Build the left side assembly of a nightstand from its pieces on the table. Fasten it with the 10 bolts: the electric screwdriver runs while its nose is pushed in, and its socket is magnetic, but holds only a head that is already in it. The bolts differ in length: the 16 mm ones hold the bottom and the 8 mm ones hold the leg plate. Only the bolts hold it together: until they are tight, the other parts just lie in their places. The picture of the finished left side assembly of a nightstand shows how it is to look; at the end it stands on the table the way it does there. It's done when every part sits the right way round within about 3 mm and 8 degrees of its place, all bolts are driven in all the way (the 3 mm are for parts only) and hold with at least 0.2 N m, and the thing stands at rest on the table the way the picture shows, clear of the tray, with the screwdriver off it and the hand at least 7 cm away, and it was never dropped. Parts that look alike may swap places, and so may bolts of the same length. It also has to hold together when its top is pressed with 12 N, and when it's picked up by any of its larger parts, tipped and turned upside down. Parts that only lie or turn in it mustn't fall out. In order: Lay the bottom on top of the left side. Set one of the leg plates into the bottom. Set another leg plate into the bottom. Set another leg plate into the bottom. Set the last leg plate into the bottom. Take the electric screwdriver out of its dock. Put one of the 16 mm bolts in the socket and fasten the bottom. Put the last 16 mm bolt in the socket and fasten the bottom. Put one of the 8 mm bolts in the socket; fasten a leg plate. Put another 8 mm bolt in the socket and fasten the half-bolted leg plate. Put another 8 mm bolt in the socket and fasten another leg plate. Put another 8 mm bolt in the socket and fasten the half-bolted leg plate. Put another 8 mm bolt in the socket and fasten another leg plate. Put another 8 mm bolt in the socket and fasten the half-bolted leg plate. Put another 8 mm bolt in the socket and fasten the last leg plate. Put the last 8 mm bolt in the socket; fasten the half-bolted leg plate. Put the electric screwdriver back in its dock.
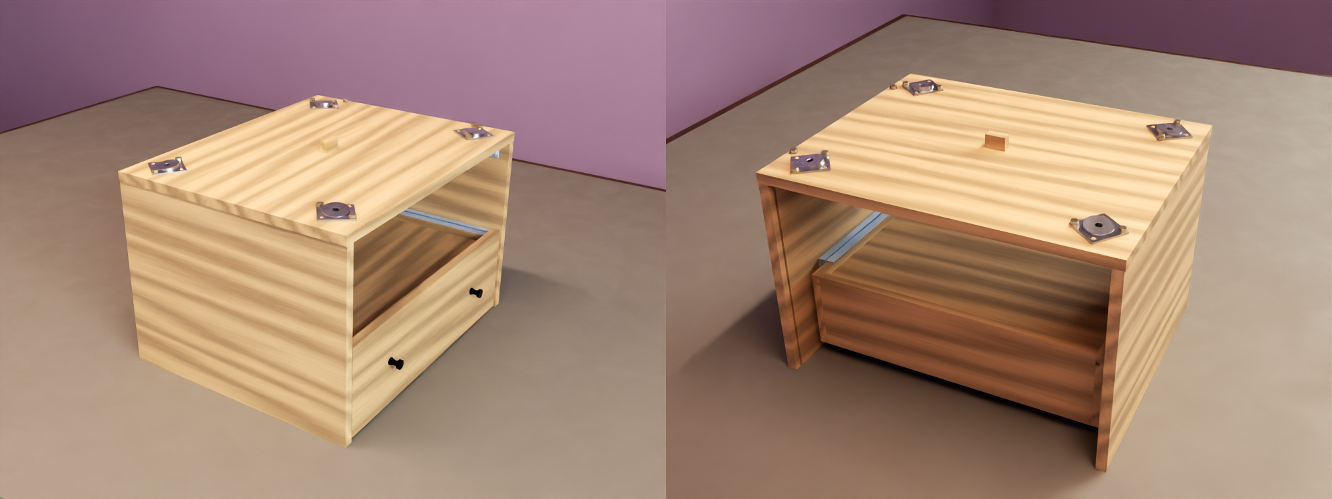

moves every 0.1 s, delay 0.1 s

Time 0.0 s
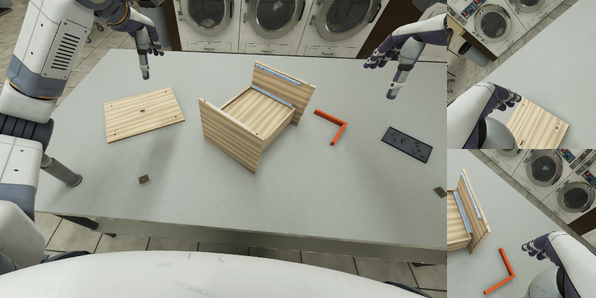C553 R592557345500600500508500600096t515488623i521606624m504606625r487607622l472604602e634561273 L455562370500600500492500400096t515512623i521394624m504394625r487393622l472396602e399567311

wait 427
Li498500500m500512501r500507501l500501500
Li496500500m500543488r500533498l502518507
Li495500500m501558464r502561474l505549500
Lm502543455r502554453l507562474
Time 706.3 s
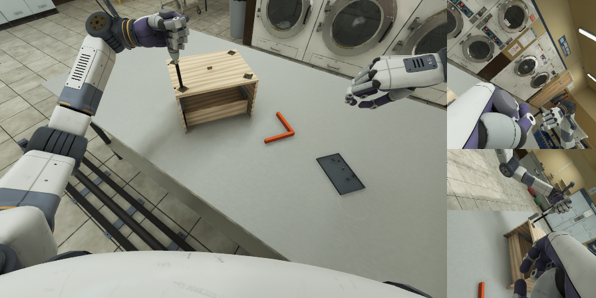C553 R580568334479594525404476511002t517535606i518560608m506543574r490541566l479539560e636574260 L481544368575500433434507426000t535434601i520461566m505462567r490467562l478469560e408582310

R520500500488512492500
R520501500488512492500
R519501500488512493500 Lt499498499
R517500500489511494500 Li501493490
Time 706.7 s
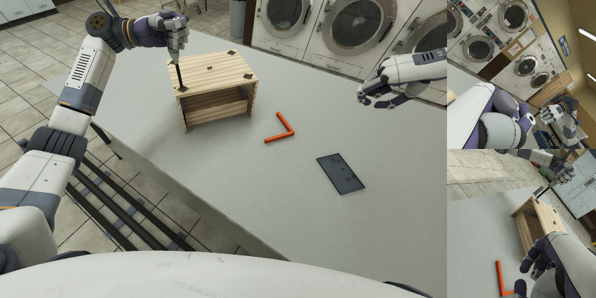C553 R589569334493599510405490531002t517535606i518560608m506543574r490541566l479539560e637569261 L481544368575500433434507426000t535434601i520461567m505462567r491467563l478469560e408583310

R513500500492508495500
R509500500495506497500
R505501500498503498500
R502500500499501499500 Lr499490491
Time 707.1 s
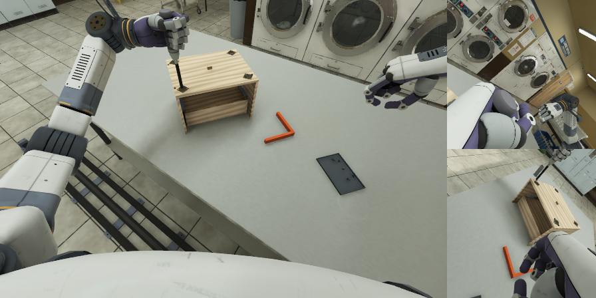C553 R594569333499600500409499542002t517535606i518560608m506543574r490541566l479539560e637566262 L481544368575500433434507426000t534435601i520461567m505462567r491467563l478469560e408582310

Lm500492490
hold
Ll500492489
hold
hold
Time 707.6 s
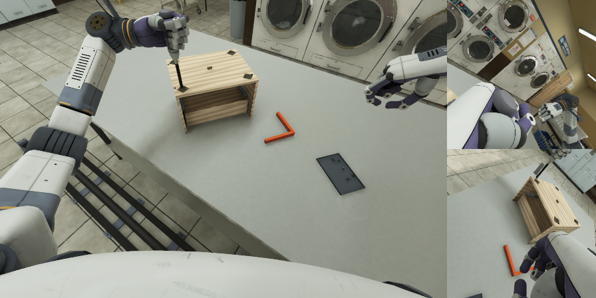C553 R594569334500600500409500542002t517535606i518560608m506543574r490541566l479539560e637566262 L481544368575500433434507426000t534435601i520461566m505462567r491467563l478469560e408582310

hold
hold
Lt500498499
hold
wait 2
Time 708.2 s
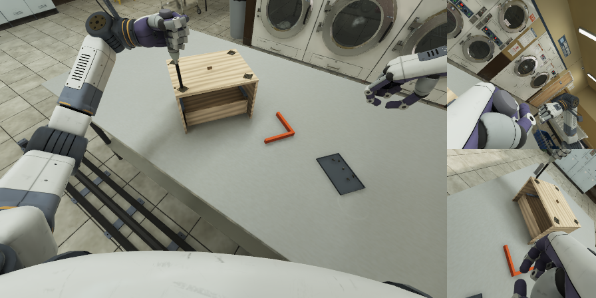C553 R594569334500600500409500542002t517535606i518560608m506543574r490541566l479539560e637566262 L481544368575500433434507426000t535435602i520461567m505462567r491467563l478469560e408582310

hold
Lt499497499
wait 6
Lt499497497
hold
hold
Li502493490m501492490
hold
hold
Li501493490
Lm500492490
hold
Lm499492490
Lt499497499
hold
Li500493490
hold
Lt499497498r498490491
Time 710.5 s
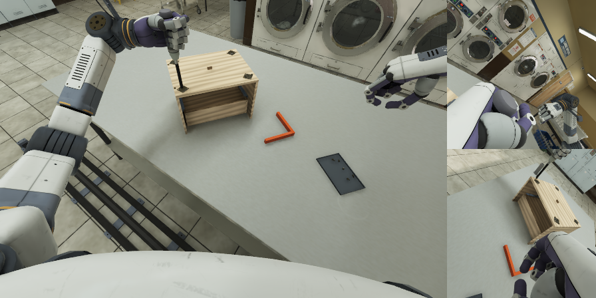C553 R594569334500600500409500542002t517535606i518560608m506543574r490541566l479539560e637566262 L481544368575500433434507426000t535435602i521461566m505462567r491467563l478469560e408582310

L500501500
L500502500
L500503500
L500503500
L500503500i501493490l499490488
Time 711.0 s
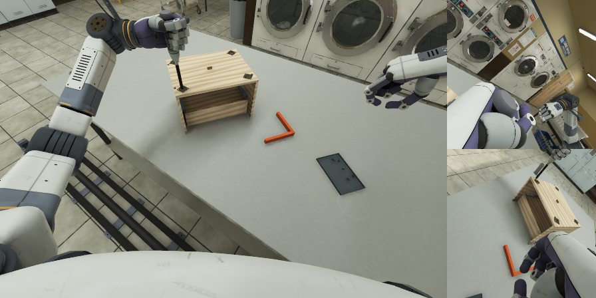C553 R594569334500600500409500542002t517535606i518560608m506543574r490541566l479539560e637566262 L481545368575500433434507426000t535435602i520461567m505462567r490467562l478469560e408583310

L500503500
L500502500
L500502500
L500503499r499489492
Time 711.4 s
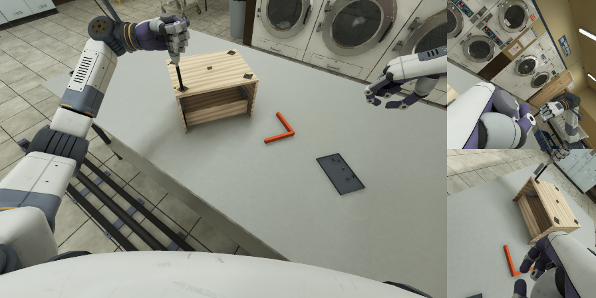C553 R594569334500600500409500542002t517535606i518560608m506543574r490541566l479539560e637566262 L481546368575500433434507426000t535435602i520461567m505462567r490467562l478469560e409584310

L500503499
hold
L500500500500500501500
Lt499497497r499490491
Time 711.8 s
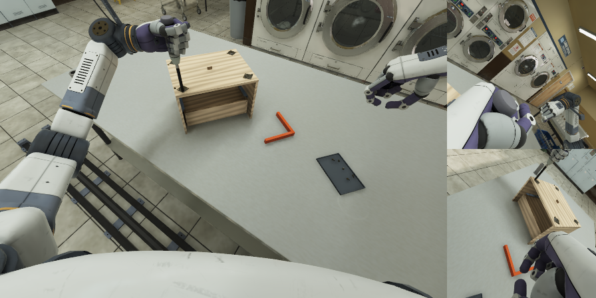C553 R594569334500600500409500542002t517535606i518560608m506543574r490541566l479539560e637566262 L480547368575500433434508426000t535435602i520461567m505462567r491467563l478469560e409584310

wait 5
L500501500t500498499
L500504500
L500507500m501492490
R500500500 L500509500l500490488
L500510501i501493490
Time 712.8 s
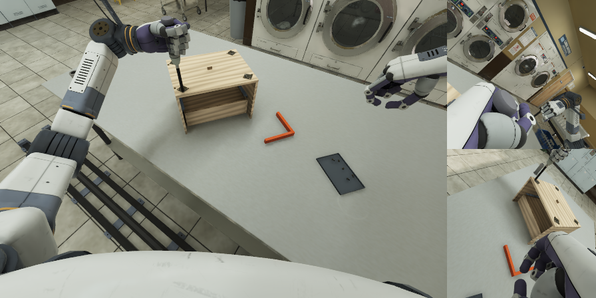C553 R594569334500600500409500542002t517535606i518560608m506543574r490541566l479539560e637566263 L481548368574501433433508426000t535435601i520461566m506462567r491467563l478469560e409584310

L500509502
L500509502
Lm499492490
Lt499498499
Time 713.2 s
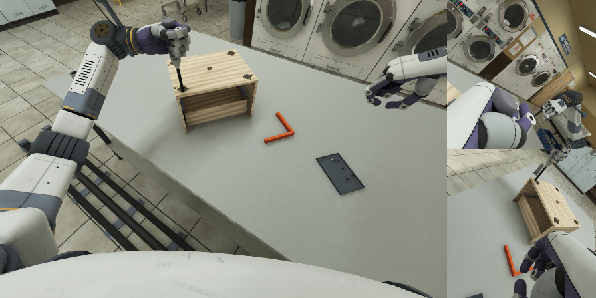C553 R594569334500600500409500542002t517535606i518560608m506543574r490541566l479539560e637566263 L481549368574502433433508426000t535435601i520461566m506462567r491467563l478468560e408585310

hold
hold
L498509503
hold
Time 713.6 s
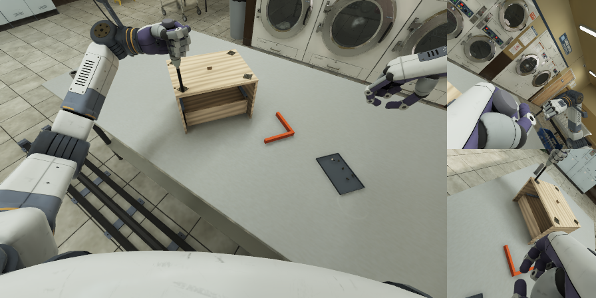C553 R594569334500600500409500542002t517535606i518560608m506543574r490541566l479539560e637566263 L481549368575503433433508426000t535435602i520461566m505462567r491467563l478468560e408585310

hold
hold
hold
hold
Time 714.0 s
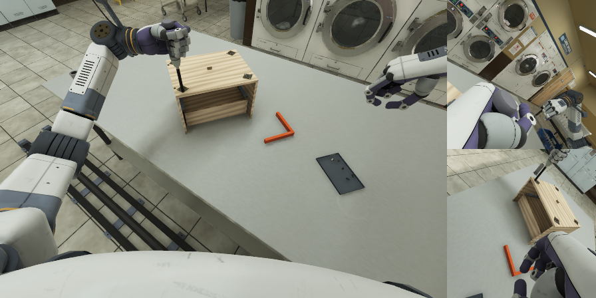C553 R594569334500600500409500542002t517535606i518560608m506543574r490541566l479539560e637566263 L481549368574502433433508426000t535435602i520461566m506462567r491467563l478468560e408585310

L499509504
Lt499497499
hold
hold
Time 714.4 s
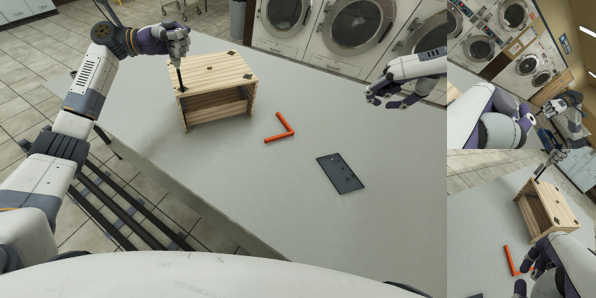C553 R594569334500600500409500542002t517535606i518560608m506543574r490541566l479539560e637566263 L481549368574502433433508426000t535435602i520461566m506462567r491467563l478468560e408585310

hold
hold
L499509503
hold
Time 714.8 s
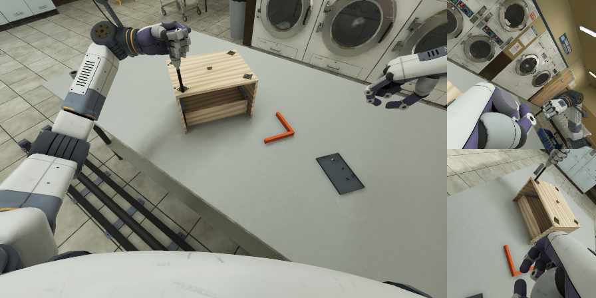C553 R594569334500600500409500542002t517535606i518560608m506543574r490541566l479539560e637566263 L481550368575502433433508426000t535435602i520461566m506462567r491467563l478468560e408585310

hold
hold
hold
hold
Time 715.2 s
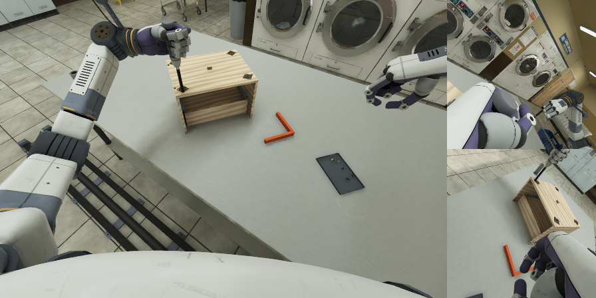C553 R594569334500600500409500542002t517535606i518560608m506543574r490541566l479539560e637566263 L481550368575503434434508426000t535435602i520460566m505462567r491467563l478468560e408585310

hold
Ll499491488
hold
Lm499493489
Lt499497497
Li500493490
Ll499491487
hold
hold
hold
Lm500492489
Lt499498499i501493490
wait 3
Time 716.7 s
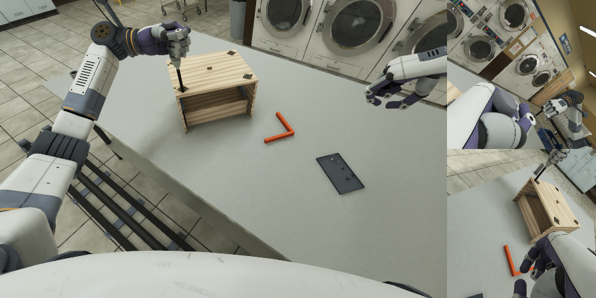C553 R594569334500600500409500542002t517535606i518560608m506543574r490541566l479539560e637566263 L481550368575502433433508426000t535434601i520460566m505462567r491467563l478468560e408585310

Ll500490487
hold
Lr498490490
Lt499498499
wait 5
Lr499490491l499491487
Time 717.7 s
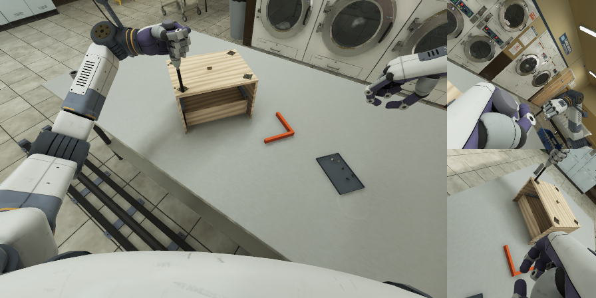C553 R594569334500600500409500542002t517535606i518560608m506543574r490541566l479539560e637566263 L481550368575502433433508426000t535435602i520461566m505462566r490467562l479468560e408585310

Lt499498499
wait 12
Lr498490492
hold
Ll500490487
hold
Lt500497499m500492490
hold
hold
Lr499490491
Lt499497498
hold
hold
hold
hold
Rt500498500i499502500
R501506501500498500500 L498505503t499497497
R502513500500496500500i500502500e502500493 L498499503l499491487
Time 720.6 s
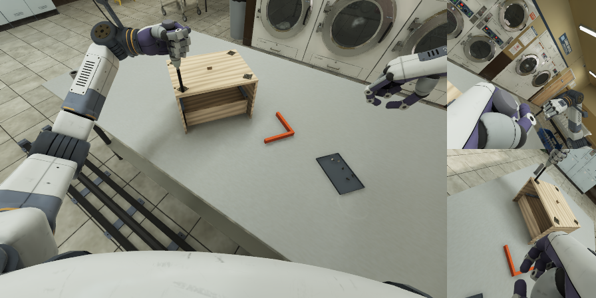C553 R594569334500600500409500542003t517534606i518561608m506543574r490541566l479539560e637566263 L481550368574502433433508426000t535435602i520460566m506462567r491467563l479468560e408585310

R505525498500493501500 L499488503
R508535496500489501500 L499479502
R512545493500485501500 L499475501
R514548491500484502500 L500480499
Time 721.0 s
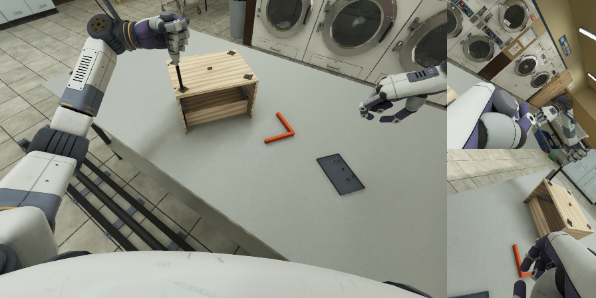C553 R597581332499600500405499530005t517533606i518562608m506543575r490541566l479539560e638568258 L480544368575500433433507426000t535434601i520461566m506462567r491467562l478469560e409583310

R515551491500483502500 L500489499m499492490
R514552491500483501500
R513551492500483501500 Lt499498499
R513551492500483501500
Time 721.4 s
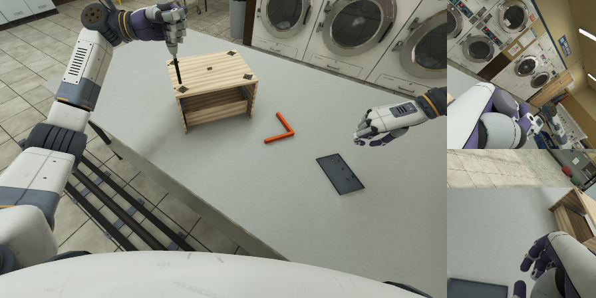C553 R603602328497600499400497506005t517533606i518562608m506543575r490541566l479539560e638573253 L480540368575500433434507426000t535434601i520461566m505462567r491467562l478469560e409581311

R513551492501483502500
R513551492501484501500
R512548492500485501500
R511543493500486501500e494511507
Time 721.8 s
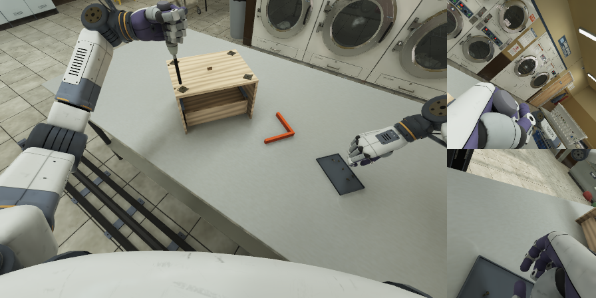C553 R608623325494600499402494482005t517533606i518562608m506543575r490541566l479539560e636580253 L480540368575500433434507426000t535435602i520461566m505462567r491467562l478469560e409581311

R508536495500489501500 Lm500492489
R505529497500493500500
R503521498500496500500
R501515498
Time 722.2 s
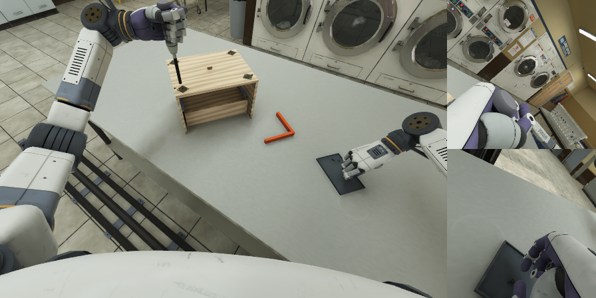C553 R611637323493600498405493469005t517533606i518562608m506543575r490541566l479539560e633584255 L480540368575500433434507426000t535435602i520461566m505462566r491467562l478469560e409581311

R501511499
R500509500
R500505500 Lt499498499
R500502500
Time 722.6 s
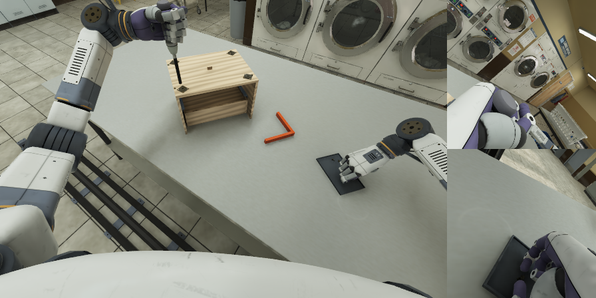C553 R611642323493600498406493468005t517533606i518562608m506543575r490541566l479539560e632586256 L480540368575500433434507426000t535435602i520461566m505462566r491467562l478469560e409581311

hold
Ll500490488
Lm500492490
hold
Ll501490488
Ll501491488
hold
hold
hold
Ll500492488
Lm501492489
hold
Lr499489492
Lt500497499
hold
Lm500492489
Lr499490491
Lt499497498
Lm499492489
Ll500492488
hold
hold
hold
Lt499497497
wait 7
Lt499498499
Lm500492490
hold
Ll500491489
hold
hold
hold
hold
hold
R500501500500497499500
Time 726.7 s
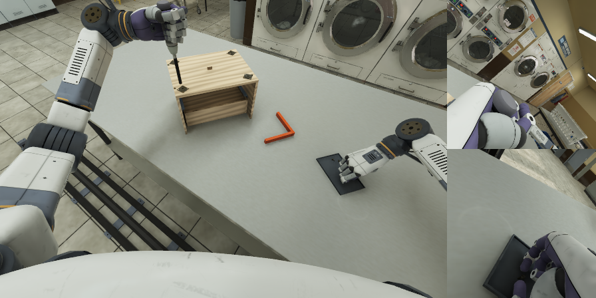C553 R611642323493600498406493468005t517533606i518562608m506543575r490541566l479539560e632586256 L480540368575500433434507426000t534435602i520460567m505462567r491467563l478468560e409581311

R499502500500494499500
R499503500500495500500 Li502493490
Rt500501501i500498500 Ll500492488
R500503500500499500500t500502500i500498499m500500499r500500499l500500499
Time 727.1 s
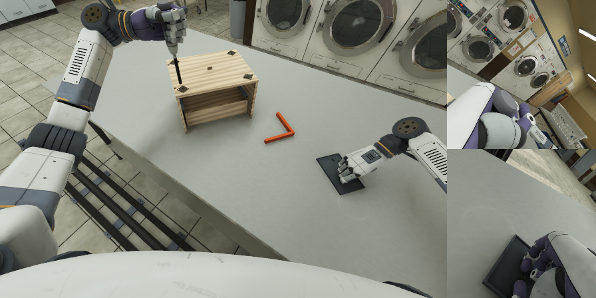C553 R611643323494600498407493463004t517533606i518562608m506543575r490541566l479539560e631587258 L480540368575500433434507426000t534435602i521461566m505462567r491467563l478468560e409581311

Rt500504499i500496498m500500497r500500497l501500497
Ri500496498m500500497 Li501493490
Rt500502499i500498499m500500497r500500497l501500497
Rt500502500i500498500m500500497r500500497l500500497 Lr498490491
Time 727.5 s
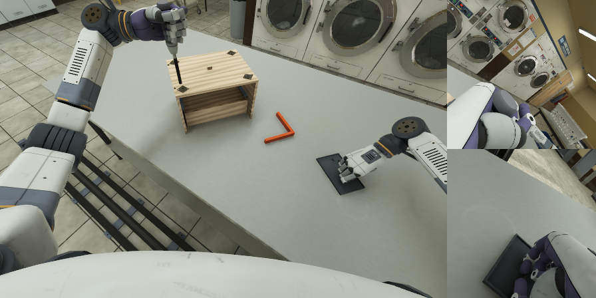C553 R611643323494600498408494462000t518536605i519558606m506543571r490540563l479539557e631587258 L480540368575500433434507426000t535435602i521461566m505462567r491467563l478469560e409581312

R499502501i500499500m500500497r500500497 Lt499497499
R499502502t500502500i500498500m500500497r500500497l500500498 Li500493490
R498502502t500503499m500500497r500501497l500501498
R497502501i500498500m500500497
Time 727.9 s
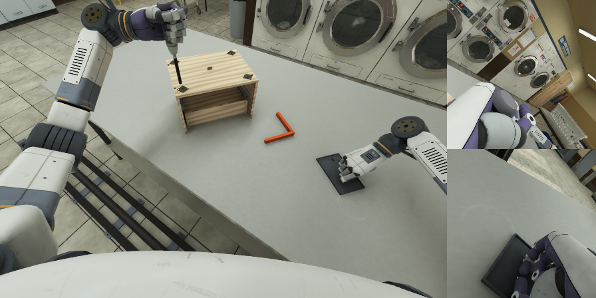C553 R611643324494600498408494462000t518537605i519557606m506543568r490540560l479539555e631587258 L480540368575500433434507426000t535435602i520461566m505462567r490467563l478469560e409581312

R496502500t500502499r500501498l500501498
R496502499t500502500i500498499m500501498r500501498 Lr499490491
R496501499t500502500i500498499l500501499
R496502498r500501499
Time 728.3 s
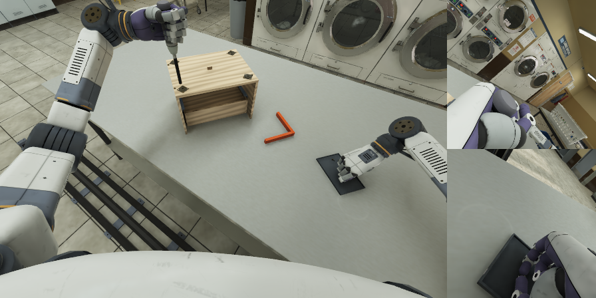C553 R609643324494600498408494462000t518539605i519556606m506544565r490542557l479541552e630588258 L480540368575500433434507426000t534435602i520460567m505462567r490467563l478469560e409581311

R495502498m500501499 Lm500493489
R495503498
R496503498
R497502499
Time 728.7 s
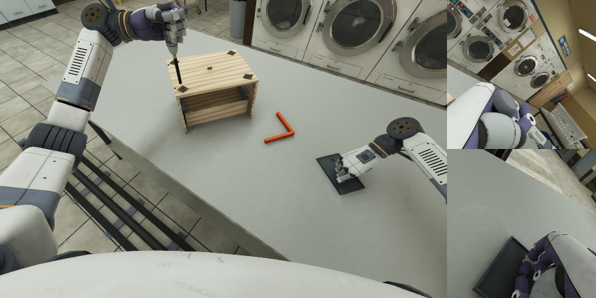C553 R608643323494600498408494462000t518539605i519556606m506545564r490542557l478541552e631588258 L480540368575500433434507426000t534435602i520460567m505462566r490467562l478469560e409581312

Rt500502500
R499503499 Lt500497497
hold
Li501493489l501492488
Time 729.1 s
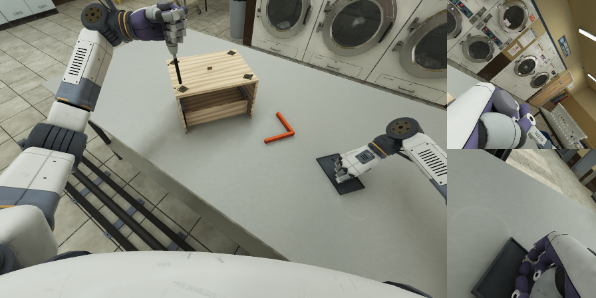C553 R607643323494600498408494462000t518539605i519556606m506545563r490542557l478541552e631588258 L480540368575500433434507426000t535435602i520460566m505462566r490467562l478469560e409581312

hold
hold
Ll500492488
Re487521499 Lr499490491l499490488
hold
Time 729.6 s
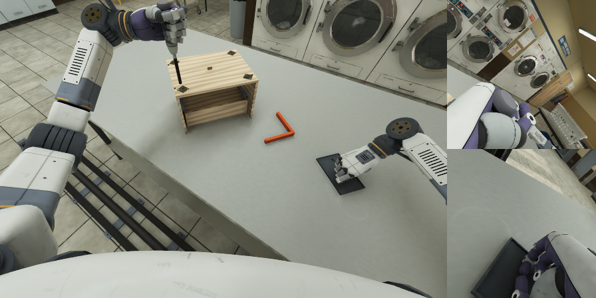C553 R607643323494600498408494462000t518539605i519556607m506545563r490542557l478541552e631588258 L480540368575500433434507426000t535434601i520461566m505462566r491467562l478469560e409581312

Ri500497499 Lt499498499i501493490
R501502500
hold
R500501500
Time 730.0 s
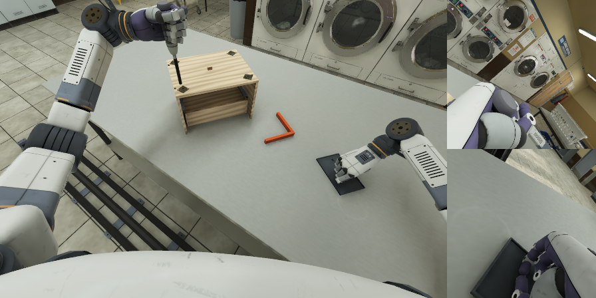C553 R607643323494600498408494462000t518539605i519556607m506545563r490542557l478541552e628593257 L480540368575500433434507426000t535435601i520461566m505462566r491467562l478469560e409581312

R500499500e503496499
R500497500t501502500
R501495500e505492499 Lm500492490
R501493499t501503499i501497498
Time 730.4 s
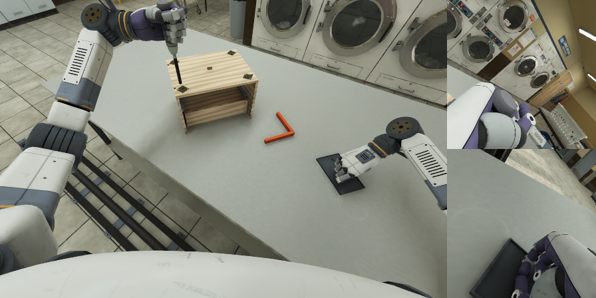C553 R607643323494600498408494462000t518539605i519555607m506545563r490542557l478541552e628592257 L480540368575500433434507426000t535435602i520461566m505462566r491467562l478469560e409581311

R501491499t500503499i501496498 Lr499489492
R500491500
R500493500
R500495500t500502499i500498499
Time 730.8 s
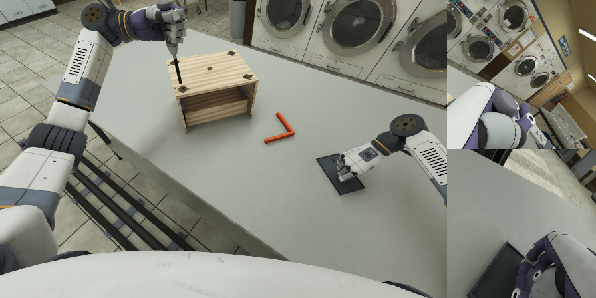C553 R607639323494600498408494462000t518541605i519554607m506545563r490542557l478541552e630590257 L480540368575500433434507426000t535435602i520461566m506462567r491467563l478469560e409581311

R500496500
hold
Lr499490491
hold
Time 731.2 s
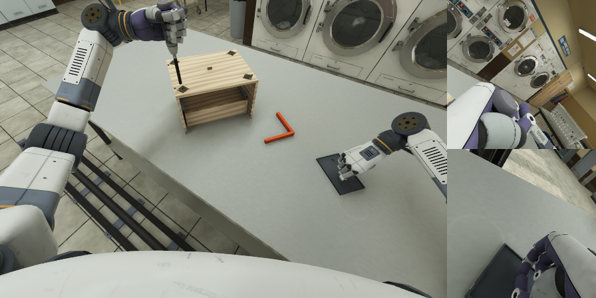C553 R607638323494600498408494462000t518541605i519554607m506545563r490542557l478541552e630589257 L480540368575500433434507426000t535435602i520461566m506462567r491467563l478469560e409581311

hold
hold
hold
hold
hold
Ll500490487
Lt499497499
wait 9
Ll499490488
hold
hold
hold
Lt499497497
hold
hold
hold
hold
hold
Lt499497499
hold
hold
hold
Lt499497498
hold
Lr498490491
hold
hold
hold
hold
Lr499490491
hold
hold
hold
R500497500 L502498499
R499491500 L506497498500498501500
R494483501502499503500 L512494496499497501500
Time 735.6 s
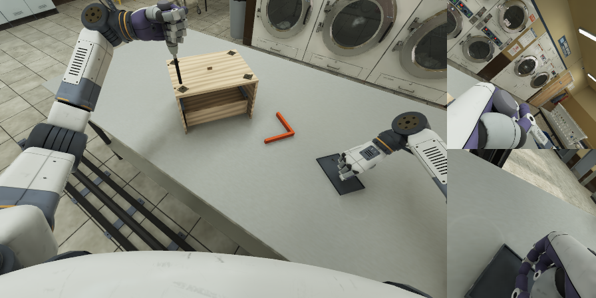C553 R607637323494600498408494462000t518541605i519554607m506545563r490542557l478541552e630589257 L481540368575500434434507425000t534435602i520461566m506462567r490467562l478469560e409581311

R484476502506497507500 L517492493499496501500
R474473503508495510500 L522489492499495501500
R467470505510493513500 L526487491498493501500t499497497e495499498
R464469507511492514500 L529485490498492501500l500490488
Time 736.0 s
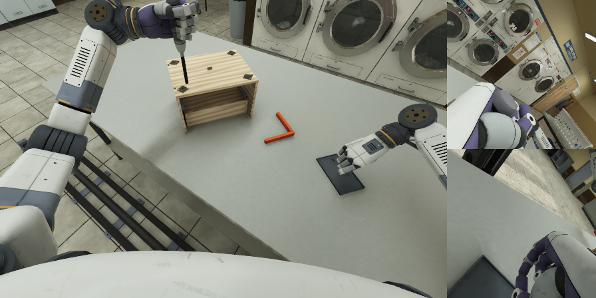C553 R599627324483598506411487456000t518541605i519554607m506545563r490542557l478541552e631589256 L489536365579500438439505421000t534435602i520461566m506462567r490467562l478469560e409582311

R464470507511493515500 L531485489498492502500
R465470507511493515500 L532484488498492502500
R464470507511493515500e493506508 L534483488497491502500
R463469507511492515500 L535483488497491502500t500498499
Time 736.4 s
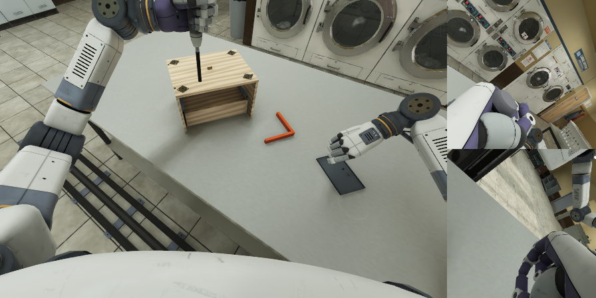C553 R585615327465592517419479446000t518541605i519554607m506545563r490542557l478541552e628591258 L500531362584499446446501416000t534434601i520461566m506462567r490467562l478468560e408580311

R464469507511492515500 L533483488498492502500
R464470508511493514500 L533483488498492502500
R464470508511493515500 L534483488497491502500r499489492
R464471507511493515500 L534484488497491502500e501469510
